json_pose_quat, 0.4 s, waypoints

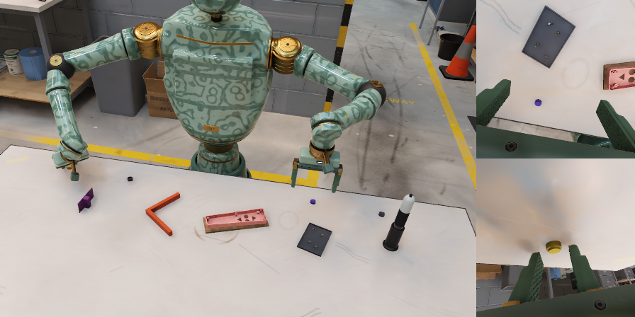R 336 -492 781, -45 -46 -77, 71 -70 0, 34. L 451 378 937, 0 0 -100, 0 -100 0, 110. Base. Camera 1409 266 1739, -79 -10 -61, -16 99 5
{"right": {"position": [0.336, -0.492, 0.781], "rotation": [0.133, 0.867, 0.361, -0.316], "gripper": 0.034}, "left": {"position": [0.451, 0.378, 0.937], "rotation": [0.001, -1.000, -0.002, 0.001], "gripper": 0.110}, "base": [0.000, 0.000, 0.000]}

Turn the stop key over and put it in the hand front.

{"right": {"position": [0.336, -0.492, 0.777], "rotation": [0.133, 0.868, 0.361, -0.315], "gripper": 0.030}, "left": {"position": [0.451, 0.378, 0.936]}}
